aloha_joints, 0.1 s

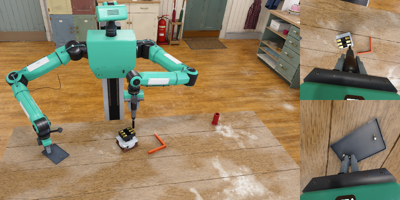R joints 51 63 -74 96 -110 73 -81, 534 -423 19, 0 0 -100, 91 41 0, 8. L joints 84 33 -77 109 -91 101 -104, 526 100 296, -1 0 -100, 0 100 0, 34. Torso joints 668. Base. Camera 1636 -33 1166, -80 16 -58, 16 99 5
[1.471, 0.569, -1.347, 1.908, -1.588, 1.757, -1.811, 0.31, 0.889, 1.100, -1.296, 1.669, -1.914, 1.266, -1.410, 0.08, 0.668, 0.000, 0.000, 0.000]

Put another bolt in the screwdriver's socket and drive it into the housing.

[1.473, 0.569, -1.347, 1.909, -1.588, 1.758, -1.810, 0.23, 0.889, 1.099, -1.297, 1.669, -1.913, 1.266, -1.410, 0.21, 0.668, 0.000, 0.000, 0.000]
